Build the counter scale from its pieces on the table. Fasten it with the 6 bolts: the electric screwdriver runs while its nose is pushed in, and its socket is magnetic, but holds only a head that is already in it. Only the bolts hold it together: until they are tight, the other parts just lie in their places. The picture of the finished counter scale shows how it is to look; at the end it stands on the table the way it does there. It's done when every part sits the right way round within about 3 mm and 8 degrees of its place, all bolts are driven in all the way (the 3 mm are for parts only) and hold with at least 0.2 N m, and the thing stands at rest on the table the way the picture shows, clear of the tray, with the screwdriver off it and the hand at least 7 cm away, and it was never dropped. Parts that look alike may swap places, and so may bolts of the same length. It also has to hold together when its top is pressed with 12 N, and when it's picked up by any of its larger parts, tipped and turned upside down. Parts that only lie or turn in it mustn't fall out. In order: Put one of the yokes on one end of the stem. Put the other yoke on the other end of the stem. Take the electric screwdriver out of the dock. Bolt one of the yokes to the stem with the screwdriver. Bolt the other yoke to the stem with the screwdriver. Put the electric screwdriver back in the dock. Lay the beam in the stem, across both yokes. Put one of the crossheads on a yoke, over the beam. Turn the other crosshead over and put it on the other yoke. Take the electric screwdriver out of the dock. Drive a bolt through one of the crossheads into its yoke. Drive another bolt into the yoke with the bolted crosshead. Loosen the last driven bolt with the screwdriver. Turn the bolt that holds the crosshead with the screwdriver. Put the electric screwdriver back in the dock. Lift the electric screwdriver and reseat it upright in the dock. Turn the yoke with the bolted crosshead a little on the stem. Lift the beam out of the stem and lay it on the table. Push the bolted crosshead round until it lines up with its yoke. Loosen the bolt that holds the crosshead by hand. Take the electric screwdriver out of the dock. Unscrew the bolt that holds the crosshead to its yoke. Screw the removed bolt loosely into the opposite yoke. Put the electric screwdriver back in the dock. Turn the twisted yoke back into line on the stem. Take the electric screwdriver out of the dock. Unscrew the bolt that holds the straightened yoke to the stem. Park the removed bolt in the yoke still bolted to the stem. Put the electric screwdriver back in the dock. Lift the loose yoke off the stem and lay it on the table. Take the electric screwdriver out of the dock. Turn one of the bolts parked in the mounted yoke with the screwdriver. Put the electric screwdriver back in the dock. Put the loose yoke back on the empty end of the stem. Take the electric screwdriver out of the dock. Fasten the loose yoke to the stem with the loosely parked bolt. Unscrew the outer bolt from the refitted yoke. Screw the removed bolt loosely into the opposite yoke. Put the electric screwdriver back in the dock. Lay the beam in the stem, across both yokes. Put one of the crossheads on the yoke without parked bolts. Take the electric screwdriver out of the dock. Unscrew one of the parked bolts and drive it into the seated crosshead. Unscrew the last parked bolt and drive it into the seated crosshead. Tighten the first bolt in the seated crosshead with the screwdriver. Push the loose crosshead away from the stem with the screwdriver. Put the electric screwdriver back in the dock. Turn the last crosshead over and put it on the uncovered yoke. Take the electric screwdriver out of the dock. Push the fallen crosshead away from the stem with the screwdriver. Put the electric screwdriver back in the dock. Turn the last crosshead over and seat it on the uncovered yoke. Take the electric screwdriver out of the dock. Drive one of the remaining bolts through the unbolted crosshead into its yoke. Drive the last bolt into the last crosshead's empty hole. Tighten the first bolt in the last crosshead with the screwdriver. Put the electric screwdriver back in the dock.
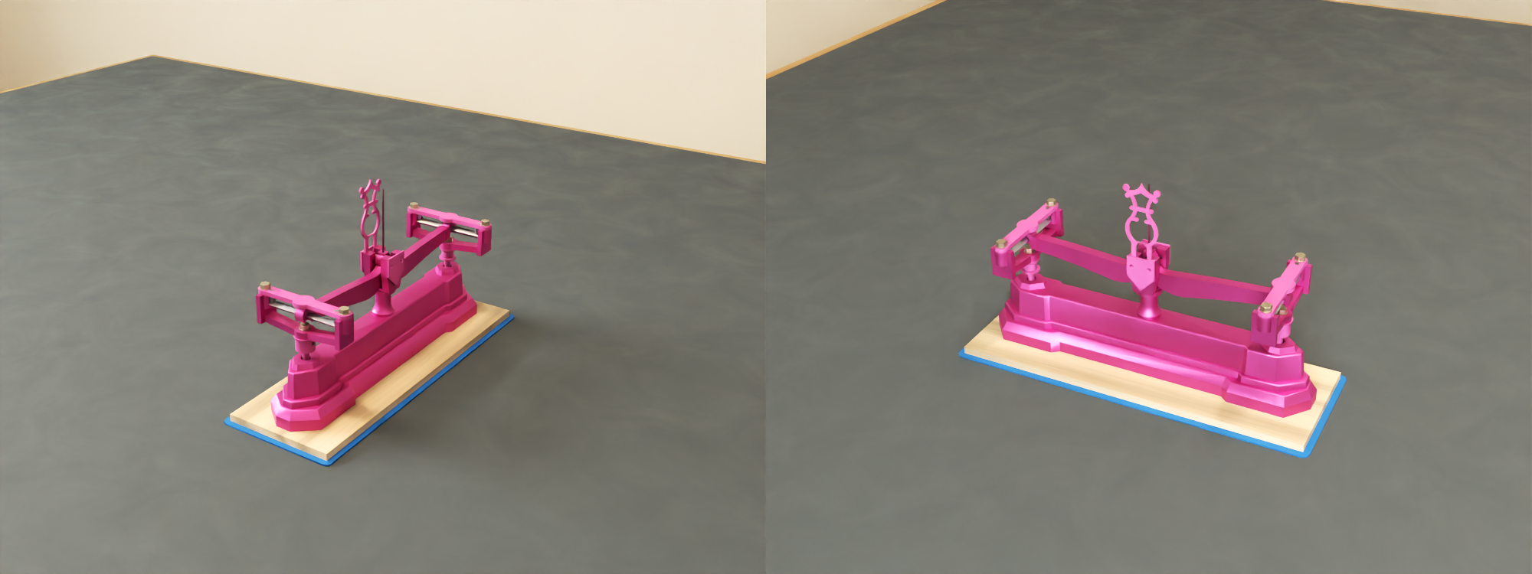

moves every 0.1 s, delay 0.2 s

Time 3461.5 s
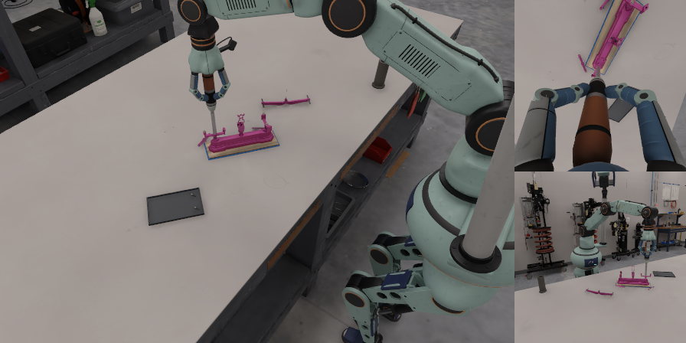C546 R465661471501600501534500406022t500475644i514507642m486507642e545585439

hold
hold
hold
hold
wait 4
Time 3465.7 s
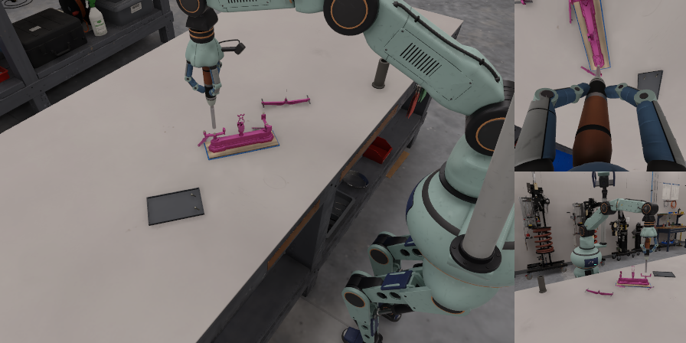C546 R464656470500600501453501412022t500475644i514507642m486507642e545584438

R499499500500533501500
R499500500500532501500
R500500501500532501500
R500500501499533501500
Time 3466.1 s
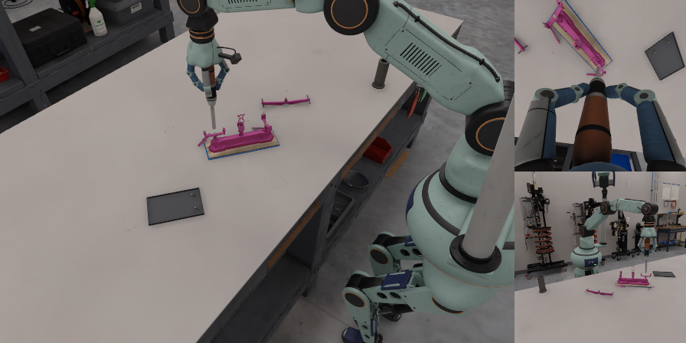C546 R464656470500600501413500451022t500475644i514507642m486507642e545584438

R500499501499533501500
R500500502500532501500
R500500502500532501500
R500500501500533500500
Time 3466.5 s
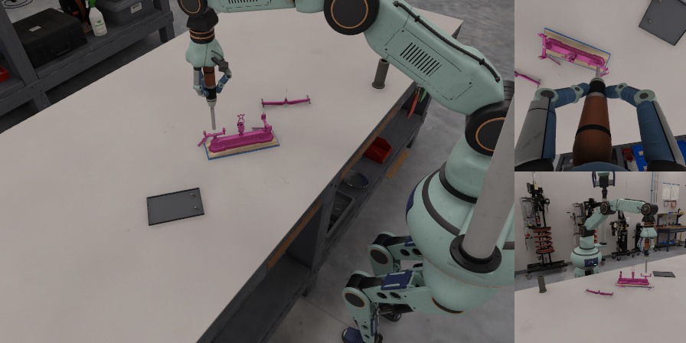C546 R464657471499600501400499500022t500475644i514507642m486507642e545584439

R501500501499533500500
R501500501499533501500
R501500501500533501500
R501500501500533501500
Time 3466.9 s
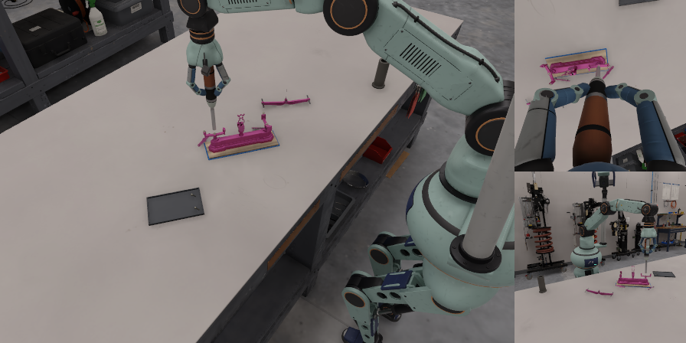C546 R464657471499600501412499548022t500475644i514507642m486507642e545584439

R501500500499532501500
R502499501499533501500
R502500501500533500500
R501500501500533500500
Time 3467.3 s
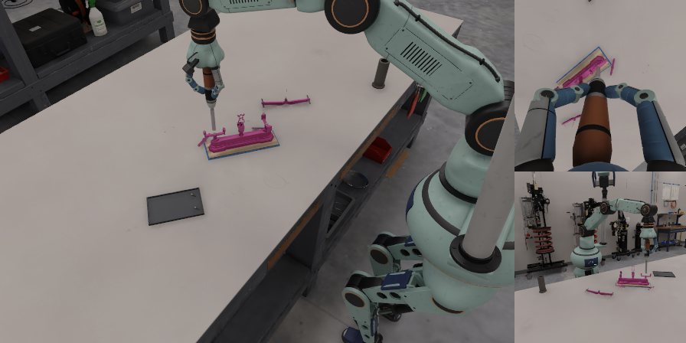C546 R464657472498600501446498584022t500475644i514507642m486507642e546583439

R501500500499533501500
R502500500499533501500
R502500501499533501500
R501500501499532500500
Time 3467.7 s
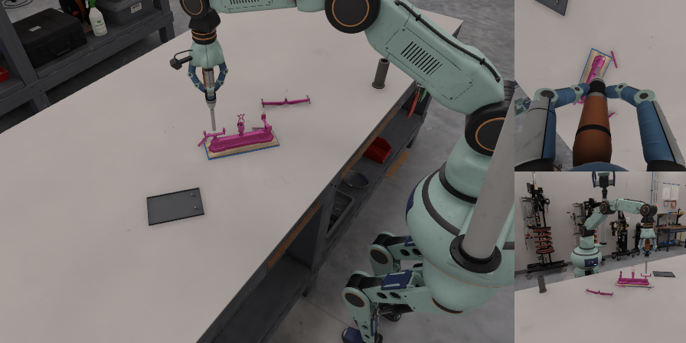C546 R465658472498600501494499600022t500475644i514507642m486507642e546583439

R501500500500532500500
R501501499500533500500
R502500499499533501500
R502500499499533501500
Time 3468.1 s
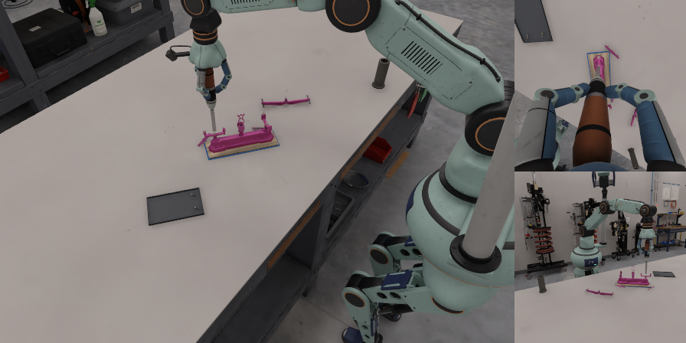C546 R465658472499600502543499590022t500475644i514507642m486507642e546583439

R502500499500532500500
R501500499500532500500
R501500499499533500500
R501499499499531501500
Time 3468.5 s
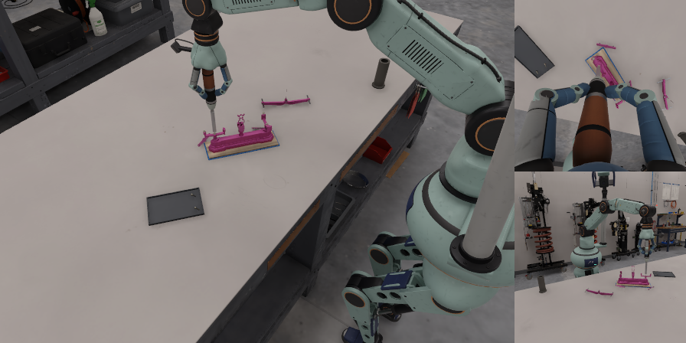C546 R466659472499600502581500558022t500475644i514507642m486507642e547582439

R501499499500527501500
R501499499500522500500
R500500499500515500500
R500500500500508500500
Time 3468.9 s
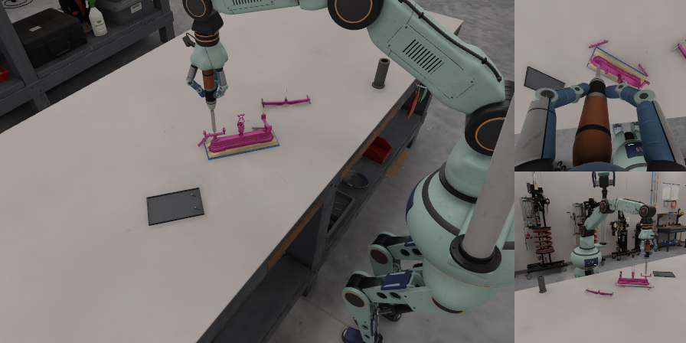C546 R466659472499600501598501522022t500475644i514507642m486507642e547581439

R500499500500503500500
R500499500500501500500
hold
hold
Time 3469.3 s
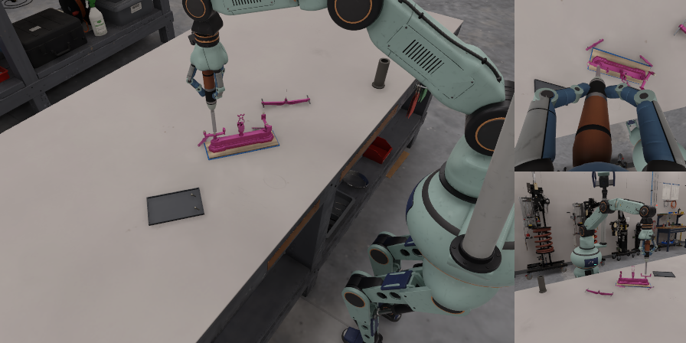C546 R466659472499600501600501506022t500475644i514507642m486507642e547582439

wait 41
R500500501
R500501501
R499503501
R500503501
R500503500
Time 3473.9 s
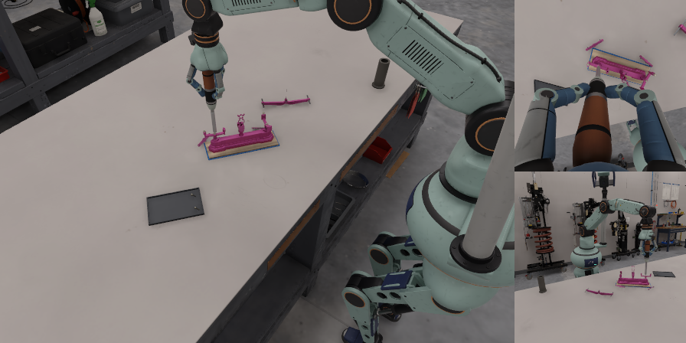C546 R466660472499600501600500506022t500475644i514507642m486507642e546582439

R500503500i479482482
R500503499
R500499500
Rt501528484
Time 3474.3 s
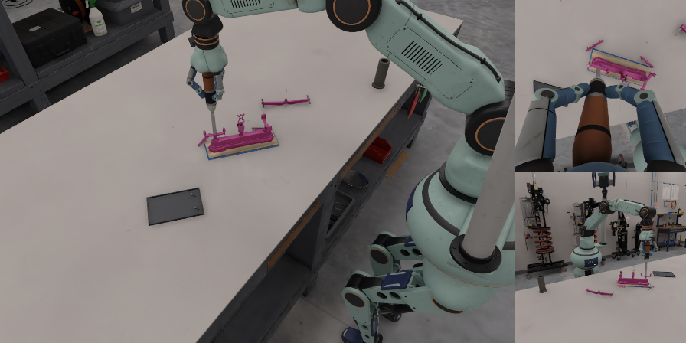C546 R466661472499600501600501506022t500475644i514507642m486507642e546583439

hold
hold
Rt501529484
hold
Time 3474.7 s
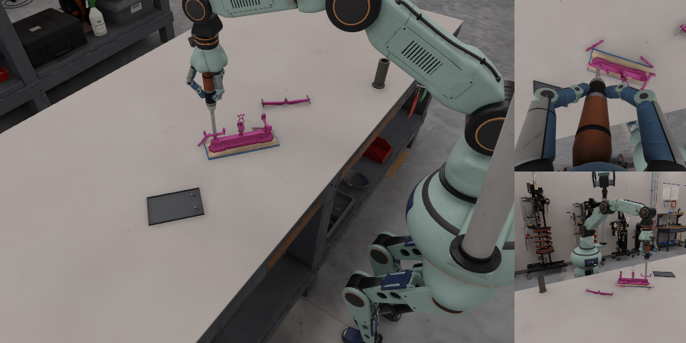C546 R466661472499600501600501506022t500475644i514507642m486507642e546583439

hold
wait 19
R501499500500497500500
R500500500500490500500
R500500500500479500500
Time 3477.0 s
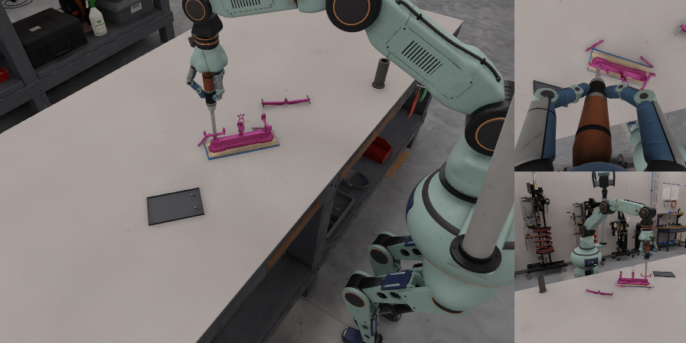C546 R466661472499600501600500508022t500475644i514507642m486507642e546582439

R500500501500467500500
R499500502500459500500
R499499502500456500500
R499499502500456500500
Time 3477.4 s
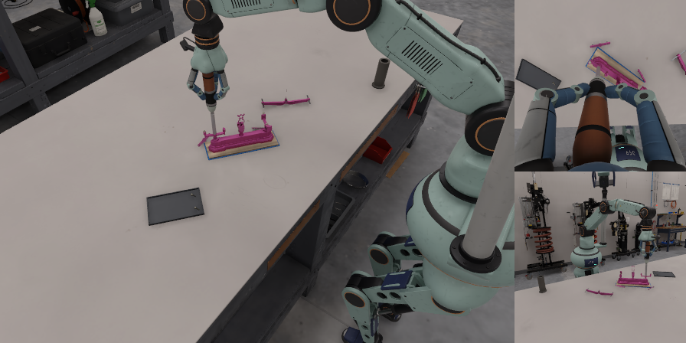C546 R466661472499600501585501552022t500475644i514507642m486507642e546583440

R499499502500456500500
R499499501500456500500
R498499501500456500500
R498499500500455500500
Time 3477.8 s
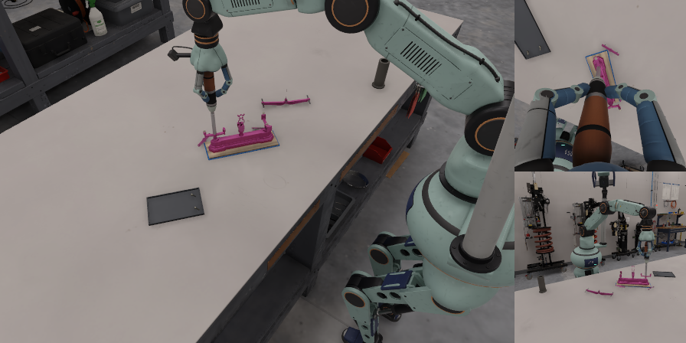C546 R465661473498600500542501591022t500475644i514507642m486507642e546584440

R498499500500456500500
R497499500500456500500
R498500499500455500500
R498500499500455500500
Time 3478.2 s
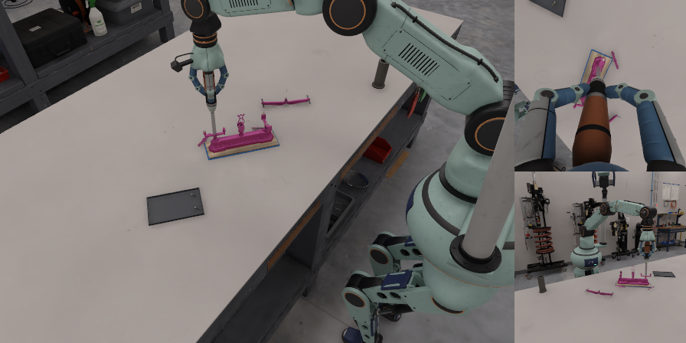C546 R464661473499600499468501595022t500475644i514507642m486507642e545586441

R498500498500456500500i480481482
R499500498500456500500
R499499498500456500500
R499499498500456499500
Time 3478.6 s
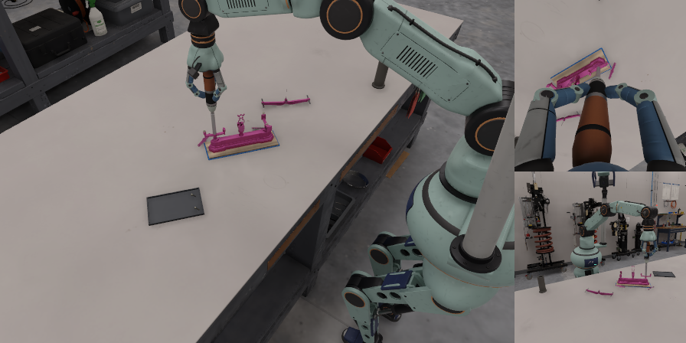C546 R464661473499600498420500560022t500475644i514507642m486507642e544587441

R500499498500456499500
R500500498500456500500
R500500497500456500500
R501499497500455500500
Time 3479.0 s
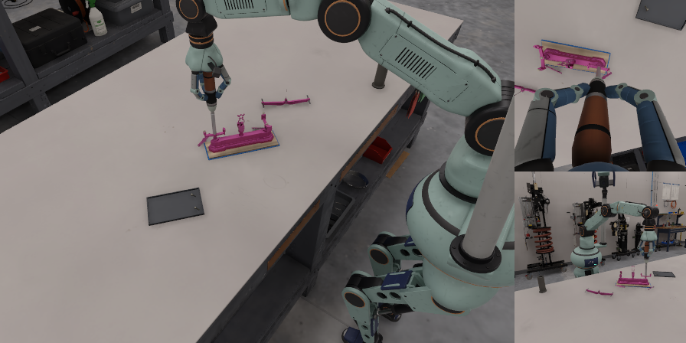C546 R463661472501600499401501488022t500475644i514507642m486507642e543588440

R502499497500456500500
R502499498500456499500
R502499498500456499500
R502499499500456500500
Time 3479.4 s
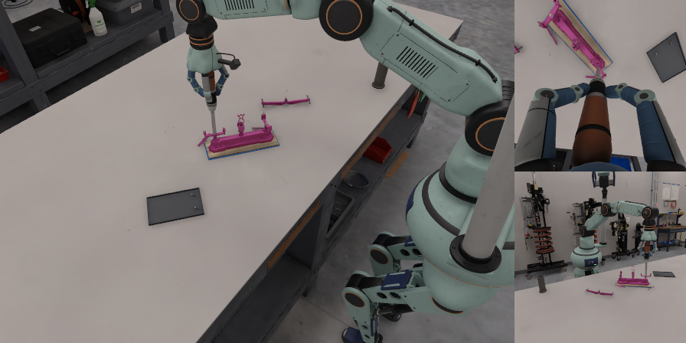C546 R464661471502600500431501428022t500475644i514507642m486507642e543587439

R503499499500455500500
R503499499500456500500
R502500499500456500500
R502500500500460499500t500528484
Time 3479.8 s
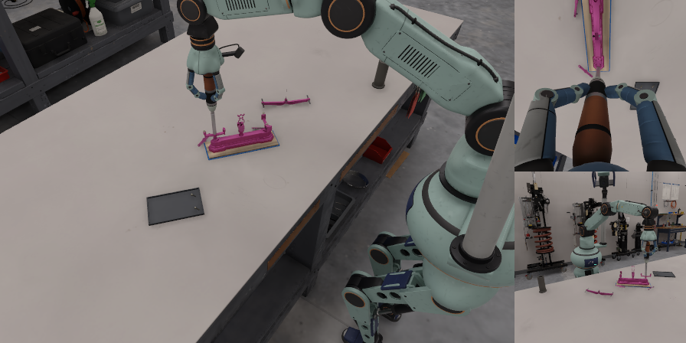C546 R465661470501600501491501400022t500475644i514507642m486507642e544585439

R502500500500469499500t500527485i480482482
R501500500500480500500t500528484
R501499500500491500500
R501498500t500529484
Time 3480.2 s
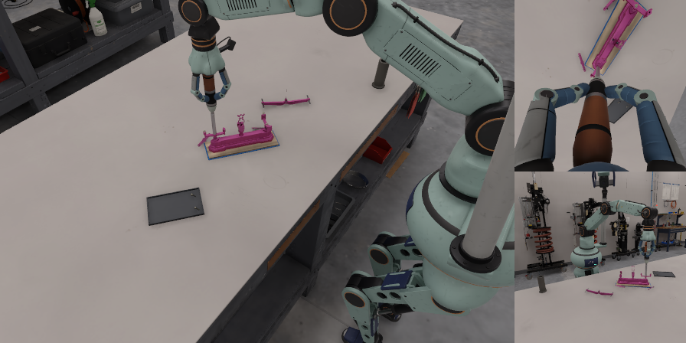C546 R465662470501600501535501406022t500474644i514507642m486507642e545585439

hold
hold
Rt500528484
hold
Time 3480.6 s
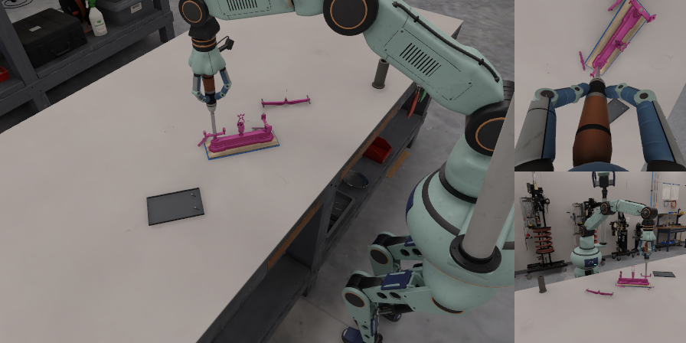C546 R465662470501600501540501408022t500475644i514507642m486507642e545584439

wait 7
Rt500529484
hold
hold
Rt500528484
hold
hold
Rt500529484
hold
hold
Rt500528484
hold
hold
Rt500529484
hold
R501496500
R501494500t500528484
R501492500
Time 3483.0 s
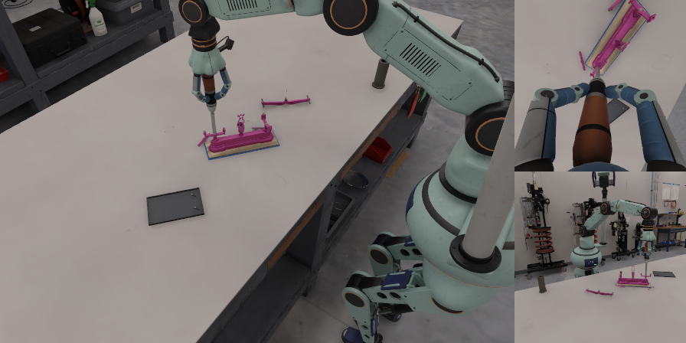C546 R465661470501600501539501408022t500475644i514507642m486507642e545584439

R500491500500502500500t500529484
R500490499500505500500
R500491499500511500500
R499492499500519500500
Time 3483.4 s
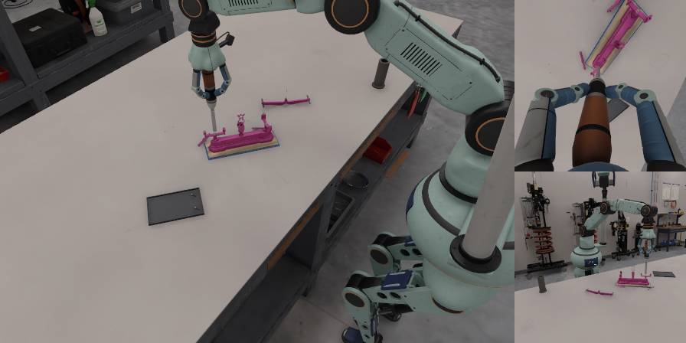C546 R466658470501600501536501407022t500475644i514507642m486507642e546583438

R499495499500524500500
R499498499500529501500
R499499500500532501500
R499500500500533501500
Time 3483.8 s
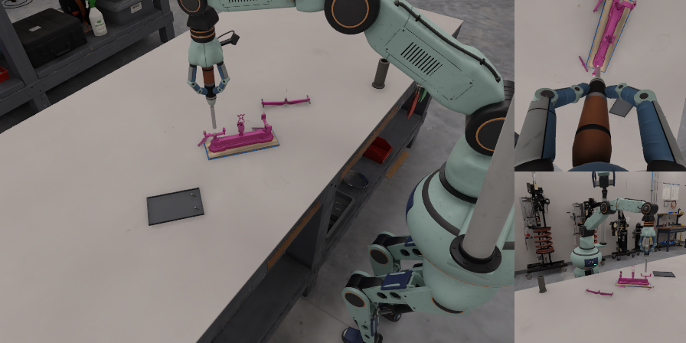C546 R465656470501600501507501400022t500475644i514507642m486507642e545583438

R499501500500533501500
R499500499500532500500
R500500499500532500500
R499500500500533501500
